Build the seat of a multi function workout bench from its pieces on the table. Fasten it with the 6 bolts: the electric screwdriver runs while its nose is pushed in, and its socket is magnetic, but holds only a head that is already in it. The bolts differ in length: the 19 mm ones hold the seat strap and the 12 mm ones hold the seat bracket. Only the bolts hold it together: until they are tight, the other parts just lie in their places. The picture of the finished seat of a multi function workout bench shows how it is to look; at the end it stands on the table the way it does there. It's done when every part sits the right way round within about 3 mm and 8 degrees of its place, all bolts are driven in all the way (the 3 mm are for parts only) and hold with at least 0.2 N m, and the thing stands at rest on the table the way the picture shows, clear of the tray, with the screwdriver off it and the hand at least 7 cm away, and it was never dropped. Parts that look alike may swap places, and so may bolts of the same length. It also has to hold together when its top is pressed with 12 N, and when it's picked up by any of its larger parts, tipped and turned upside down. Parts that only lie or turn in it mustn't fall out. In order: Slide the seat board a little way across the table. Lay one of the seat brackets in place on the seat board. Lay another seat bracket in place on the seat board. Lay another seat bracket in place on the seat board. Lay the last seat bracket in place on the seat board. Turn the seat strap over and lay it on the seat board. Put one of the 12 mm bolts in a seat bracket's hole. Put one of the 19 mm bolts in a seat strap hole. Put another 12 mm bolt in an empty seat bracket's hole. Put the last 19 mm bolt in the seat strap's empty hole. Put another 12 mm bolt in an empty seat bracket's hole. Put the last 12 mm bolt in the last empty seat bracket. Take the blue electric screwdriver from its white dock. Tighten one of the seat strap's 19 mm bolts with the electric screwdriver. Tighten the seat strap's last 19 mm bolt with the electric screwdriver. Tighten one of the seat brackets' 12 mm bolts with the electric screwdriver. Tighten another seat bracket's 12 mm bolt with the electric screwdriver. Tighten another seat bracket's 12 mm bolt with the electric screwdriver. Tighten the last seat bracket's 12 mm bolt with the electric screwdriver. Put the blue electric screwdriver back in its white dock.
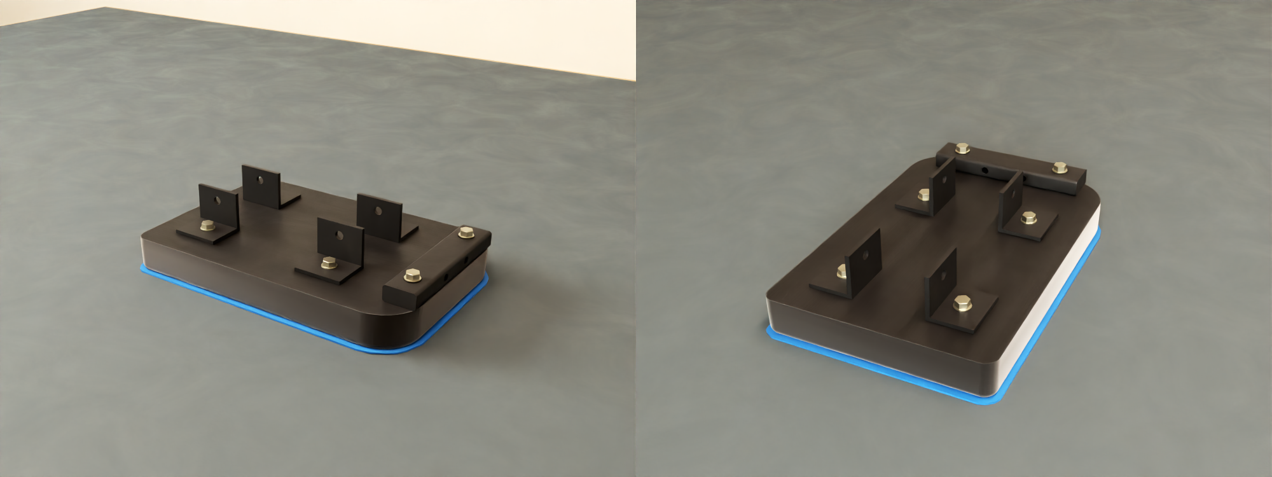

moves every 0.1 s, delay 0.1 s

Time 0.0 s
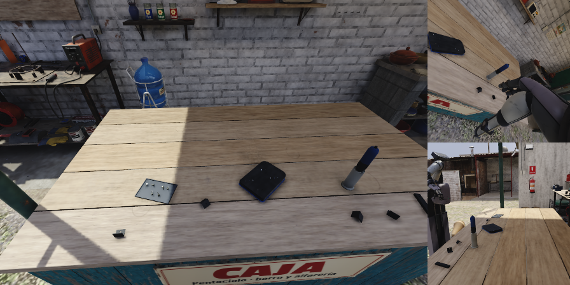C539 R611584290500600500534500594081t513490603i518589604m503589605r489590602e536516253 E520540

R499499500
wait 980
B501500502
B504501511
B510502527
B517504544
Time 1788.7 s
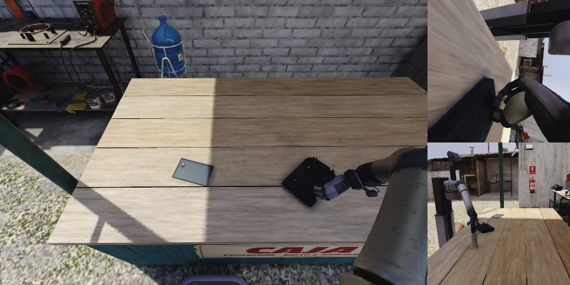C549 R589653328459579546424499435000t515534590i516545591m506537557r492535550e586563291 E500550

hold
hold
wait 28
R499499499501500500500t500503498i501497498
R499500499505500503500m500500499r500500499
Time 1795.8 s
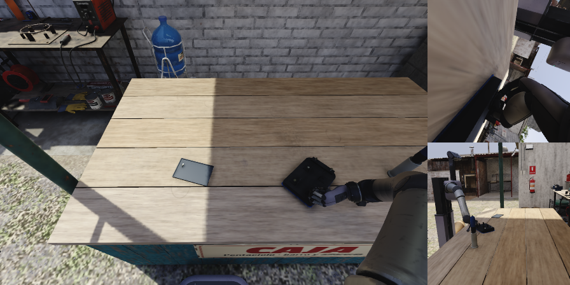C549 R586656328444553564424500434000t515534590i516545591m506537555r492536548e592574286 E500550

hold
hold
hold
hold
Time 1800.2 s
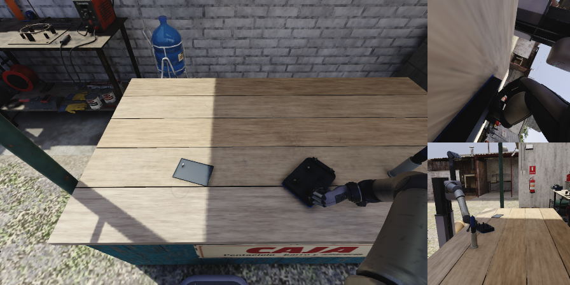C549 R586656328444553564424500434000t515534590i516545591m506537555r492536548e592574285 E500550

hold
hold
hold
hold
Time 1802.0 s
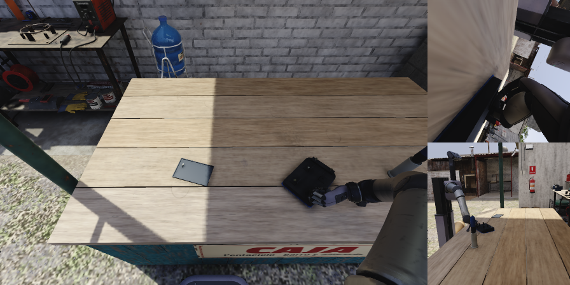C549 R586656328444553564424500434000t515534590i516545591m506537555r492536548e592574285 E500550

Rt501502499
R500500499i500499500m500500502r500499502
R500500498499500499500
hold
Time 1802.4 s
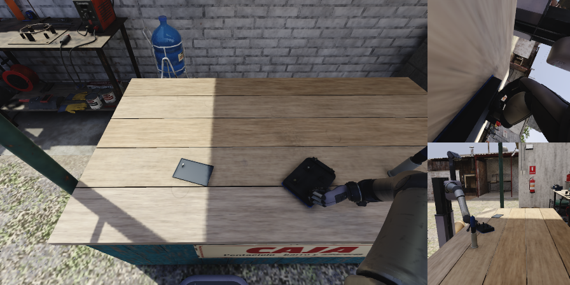C549 R586656328445554563424500434000t515534590i516545591m506537556r492535550e592574286 E500550

R500500498499500499500t500501500
Rt500499500i500500499m500500499r500500499
Rt500498500i500502500
Rt501496500i500503500
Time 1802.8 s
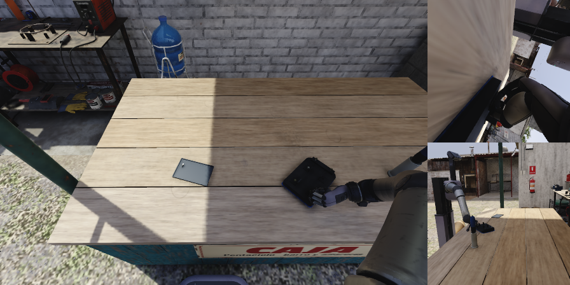C549 R587656328445555563424500434000t515534590i516545591m506537556r492535550e592574286 E500550

Rt501495500i500505500
Rt501491500i499509500m500500502r500500502
Rt500491501i498509501m500500504r500499504
Rt500491501i498508500m500500505r500499504
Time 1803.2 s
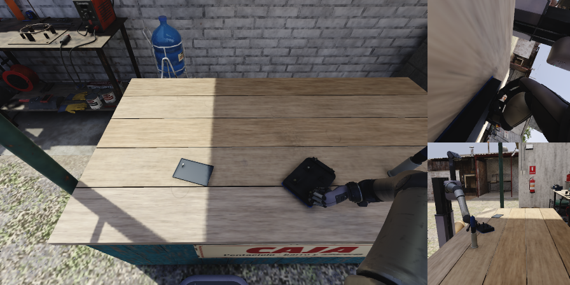C549 R587656327445555563424500434005t515527589i515552591m506537557r492535551e592573286 E500550

Ri499502500m499500504r500499503
Rt500496501i500499500r500500502
R500495499497500498500m500500502
R501488497494500495500t501499501r500500501
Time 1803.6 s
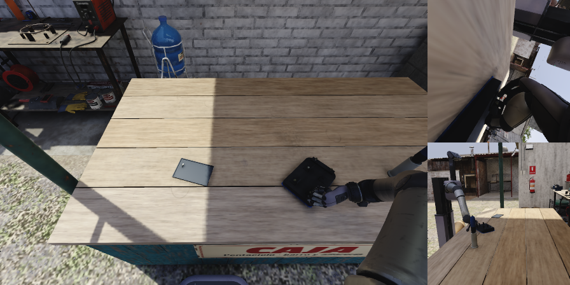C549 R587656327445556563424500435013t514520590i514556591m505536562r492534555e592573286 E500550

R501482497491500492500t501501500i500499500m500500501
R500479497489500490500t500503500
R500483498490500491500t500503499
R499489499t500503500
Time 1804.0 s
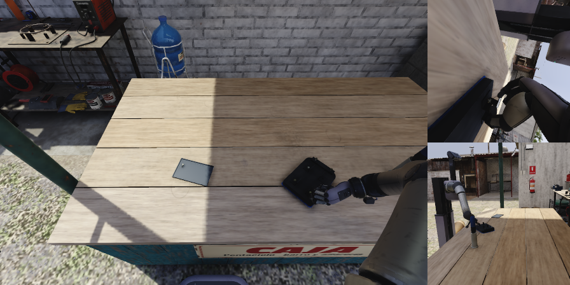C549 R587652326451566557424500435011t515522591i514555591m505536562r492534555e590566287 E500550

hold
hold
hold
hold
hold
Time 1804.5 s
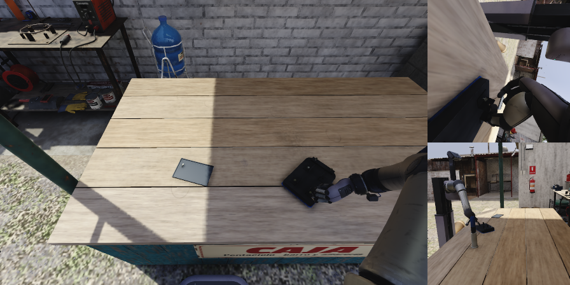C549 R587650326453570554424500435009t515524591i514555591m505536562r492534555e589562288 E500550

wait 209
R498497500
R493488502499502499500
R485477505497504499500
R472467509495508498500
R459464511492512497500e481451499
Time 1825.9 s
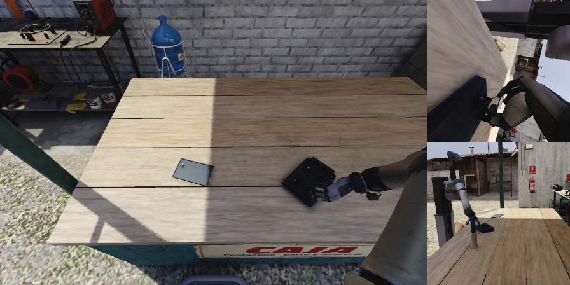C549 R585646327455571554423499437009t515524591i514555591m505536562r492534555e587555288 E500550

R449468514490515497500
R442475516489517497500
R439482517488517498500
R436486517488517498500
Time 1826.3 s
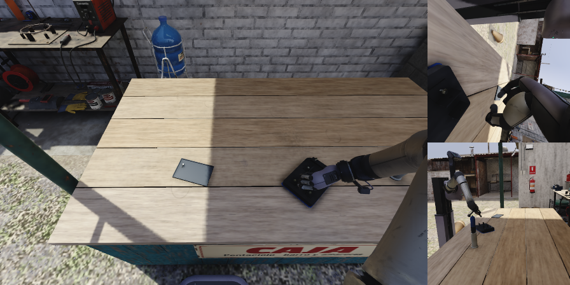C549 R572638331465577553414496449009t515524591i514555591m505536562r492534555e580543288 E500550

R435488518488517499500
R434490519488518499500e465481507
R434493519488518500500
R435497517487518501500
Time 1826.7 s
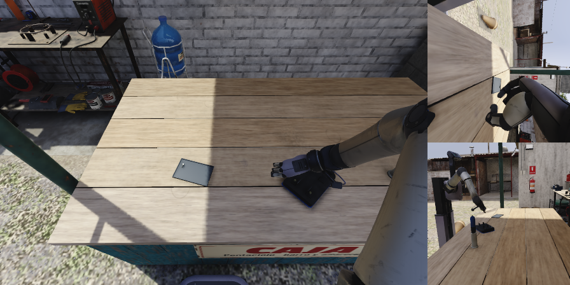C549 R549634338478585547405492470009t515524591i514555591m505536562r492534555e566533291 E500550

R436498516487518501500
R436499516488518502500
R436498518488517503500e468500509
R436499519488517504500
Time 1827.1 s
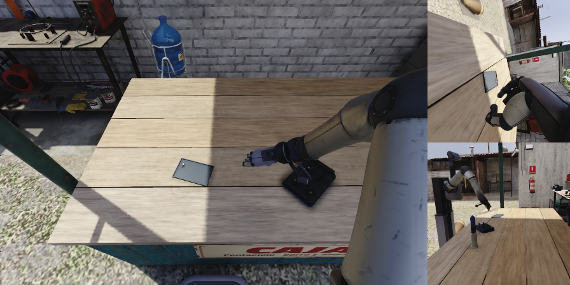C549 R528633344486591538401488492009t515524591i514555591m505536562r492534555e554531294 E500550

R436500520488517504500
R436502520489517505500
R438504519490517505500
R440506518490517506500
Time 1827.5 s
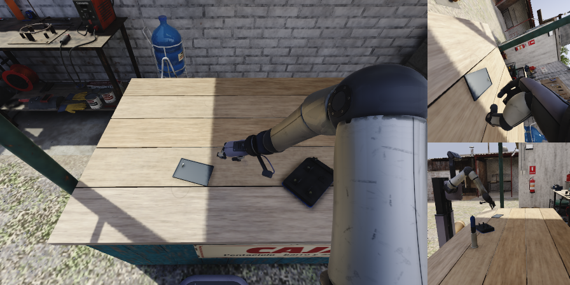C549 R507634350488595527402484513009t515524591i514555591m505536562r492534555e542534298 E500550

R442510518490516506500
R442515517491516507500
R442521517491515507500e476533515
R444527517492515507500
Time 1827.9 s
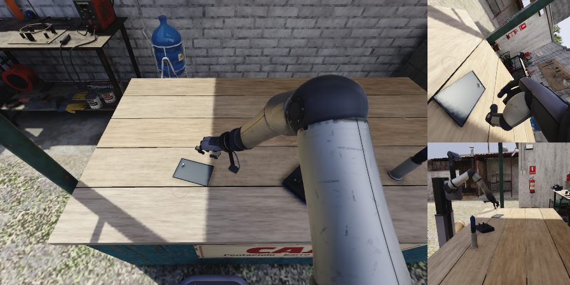C549 R491637355486597519407481531009t515524591i514555591m505536562r492534555e535539301 E500550

R451532516494513506500
R460535513496510505500
R472533509497507504500
R481529505498505503500
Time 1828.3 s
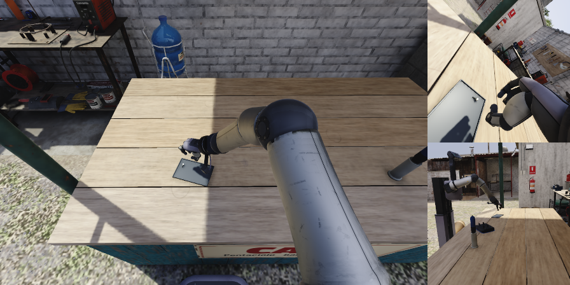C549 R474647360482597513414478546009t515524591i514555591m505536562r492534555e527552305 E500550

R489523503
R494517501
R496512501
R497509500
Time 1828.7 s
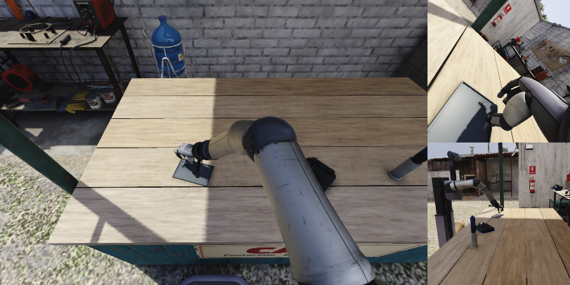C549 R469656361480597512417477551009t515524591i514555591m505536562r492534555e524562306 E500550

R497506500500501501500
hold
hold
R499500499
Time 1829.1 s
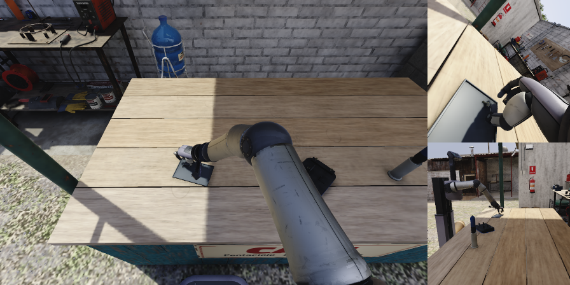C549 R468658362479597512418476551009t515524591i514555591m505536562r492534555e524565307 E500550

hold
hold
hold
hold
hold
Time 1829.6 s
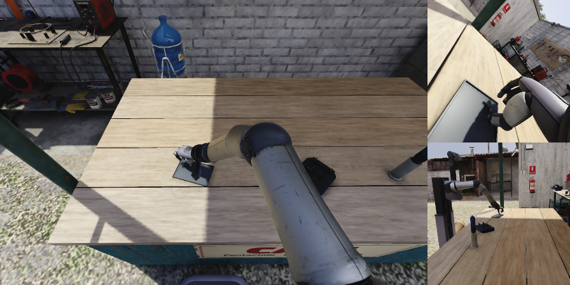C549 R468659361479597512418476551009t515524591i514555591m505536562r492534555e524565307 E500550

hold
R500499500
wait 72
R499500499501497500500
R499502498501492500500
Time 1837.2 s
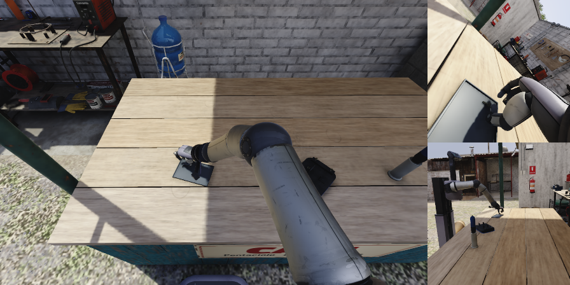C549 R468658362479597512418476551009t515524591i514555591m505536562r492534555e524565307 E500550

R499504496501486500500
R499506495500482500500
R499508495500481499500
R499509496500484499500
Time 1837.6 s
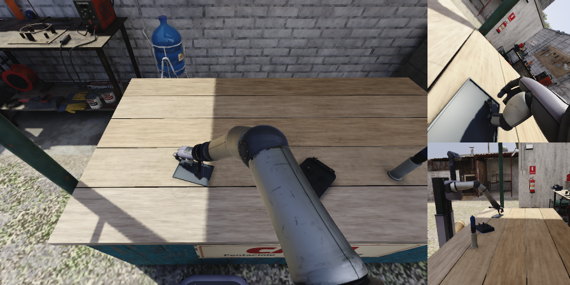C549 R467660361477597510411475538009t515524591i514555591m505536562r492534555e522568307 E500550

R499510496500489499500
R499509497
R499508498
hold
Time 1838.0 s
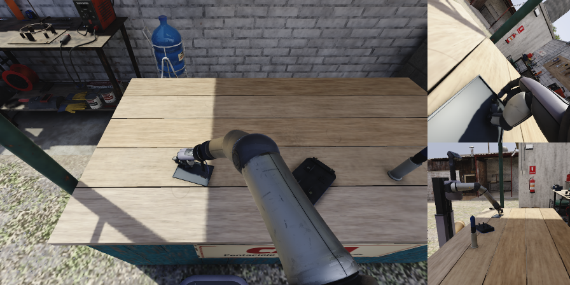C549 R467663360477597507407476527009t515524591i514555591m505536562r492534555e520572306 E500550

hold
Rt500499500
hold
Rt500499501
hold
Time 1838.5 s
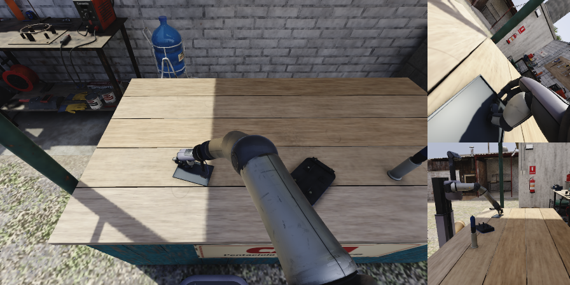C549 R467663360478597507406477526009t514524590i514555591m505536562r492534555e520573307 E500550

Rt500499501
Rt500498501
hold
Rt500498502
Rt500499501
Rt500502500i500497499m500500499r500500499
Rt501505499i501495498m500500497r500500498
Rt501506499i501494498r500500497
Rt501506498i501495498m500500497
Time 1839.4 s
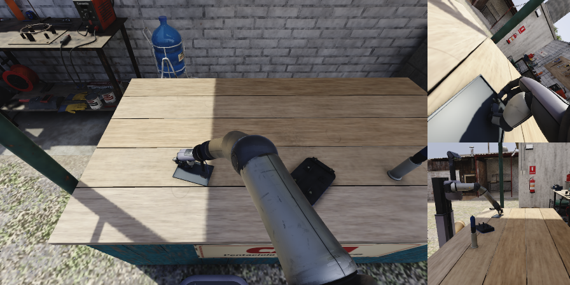C549 R467663360478597507406477527006t514526589i515552590m505536560r492534554e520573307 E500550

Rm500500497r500500498
Rt500504499i500498500r500500498
Ri500498500m500500497r500500498
R498503500500500501500r500500498
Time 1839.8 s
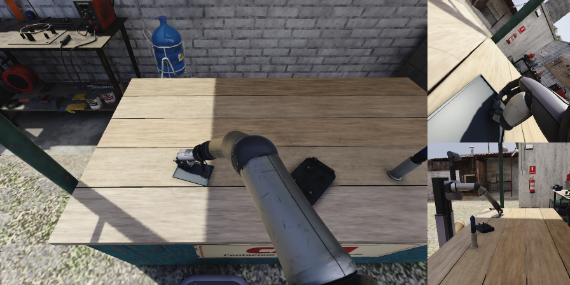C549 R467663360478597507406477526000t515531588i516548589m505536557r492534551e520573306 E500550

Rt501503500i501497500m500500498r500500498
Rt501504500i500497500m500500498r500501498
Rt501504500i500497500m500501498
Rt500498502i499503502m500500508r500500507
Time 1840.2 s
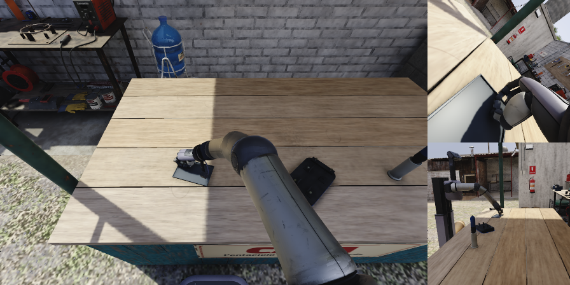C549 R467663360477597507406476526000t515533589i516546590m505537554r492534548e520573306 E500550

Rt500499501i500500501r500499507
Rt500503499i500497499m500500505r500500504
Rt501505498i501494497m500500498r500500498
R499500500500500500500
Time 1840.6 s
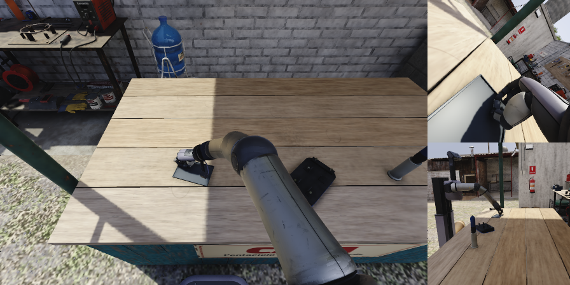C549 R467663360477597507406476526000t515533589i516545591m505536560r492534554e520573306 E500550

Rt501505499m500500497
R499500500m500500497r500500498
Ri501495498r500500498
Rm500500497r500500498
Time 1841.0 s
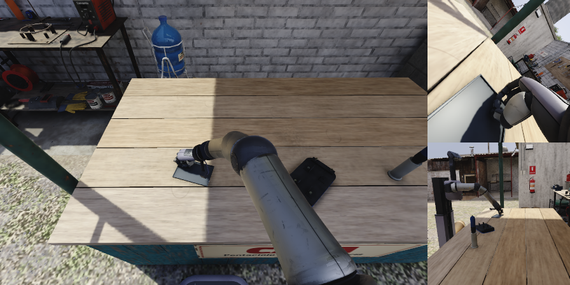C549 R467663360478597507406477526000t515534589i516545591m505536557r492534551e520573306 E500550

Rr500500498
Rt500505497r500501498
Rm500501499
Rm500501499r500501499
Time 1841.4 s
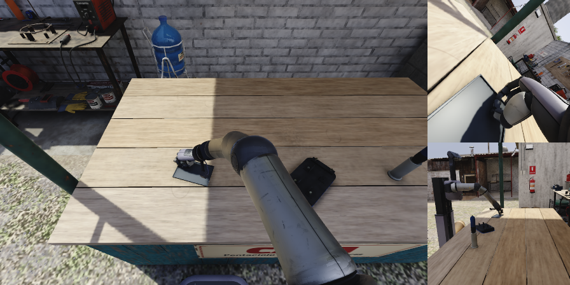C549 R467663360478597507406477526000t515534590i516545591m505536554r492534548e520573306 E500550

Rm500501499r500501499
Rm500501499
hold
Rr499501499
hold
R500498500t500504498
R499494500500501501500t500503498i500496498
R499490500i500497498e506492502
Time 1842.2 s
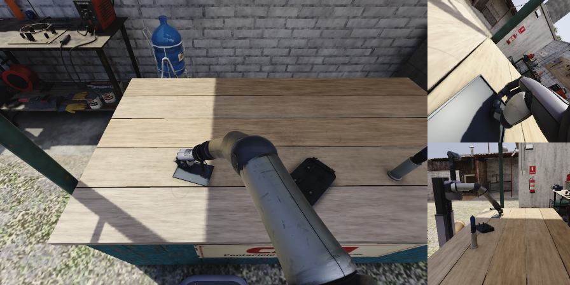C549 R467663360477597507406476526000t515534590i516545591m505538553r491536547e520573306 E500550

R499485500t500503499m500500501r500500501
R500486499t500502499
R500490499i500498499m500499502r500499502
R500495499
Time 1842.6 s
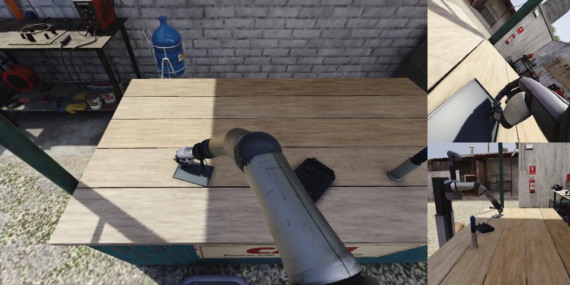C550 R465661356477597507407476528000t515533590i516545591m505538554r491536548e520571302 E500550

hold
Rm500500501
Rr501500501
Rm500500501
Rm500500501
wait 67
R505498498501498500500
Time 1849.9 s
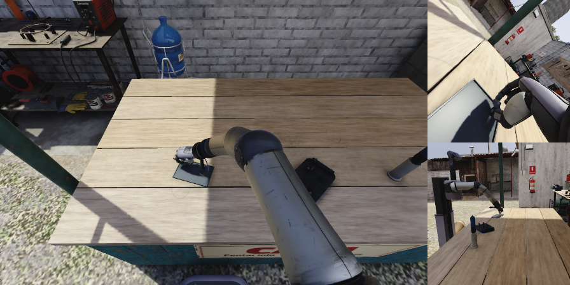C550 R465661356477597507407476528000t515533590i516545591m505537556r492535550e520571302 E500550

R516496497503496498500e512492502
R530494494505493497500
R544493491507490495500
R554491489509487495500
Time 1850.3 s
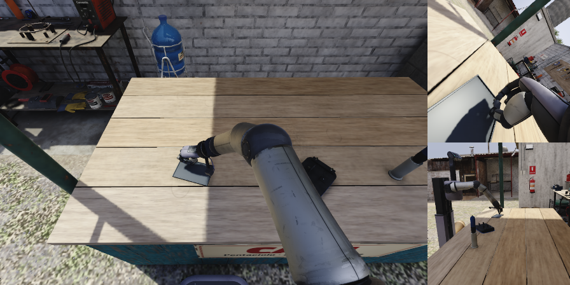C549 R475657359479597510405477520000t515533590i516545591m505537556r492535550e527564307 E500550

R560492487510485494500
R563493487511485495500e536478500
R564494487511484495500
R562494487511484496500
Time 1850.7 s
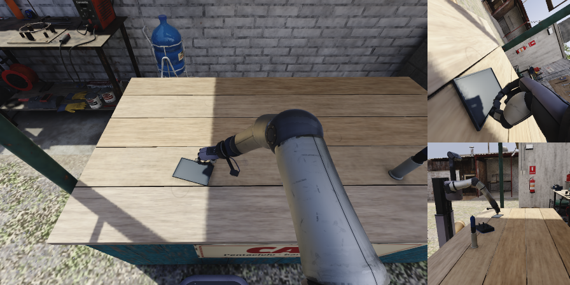C549 R492654356482597518402481504000t515533590i516545591m505537556r492535550e534558307 E500550

R560494486511484496500
R557492487511485497500
R558491488511485497500e534488493
R559490489512484498500
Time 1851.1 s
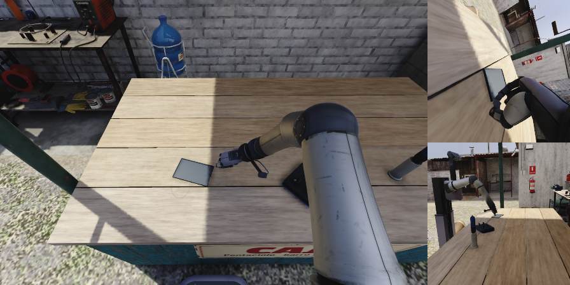C549 R514653352481594528403486482000t515533590i516545591m505537556r492535550e548552306 E500550

R561492490512484498500
R562492490512484499500
R562493489512484500500
R563492488512484501500
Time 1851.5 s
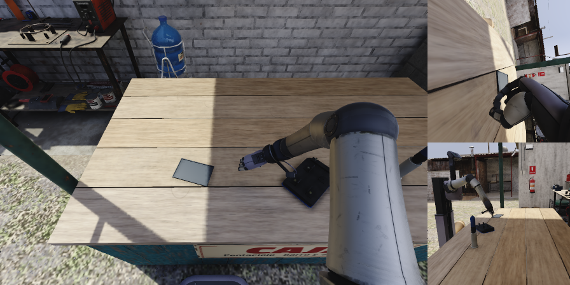C549 R534650349476590537408491463000t515533590i516545591m505537556r492535550e559551303 E500550

R562491486512484501500e535503487
R559491487511484501500i500499500
R553492487510485501500
R544494489508488501500
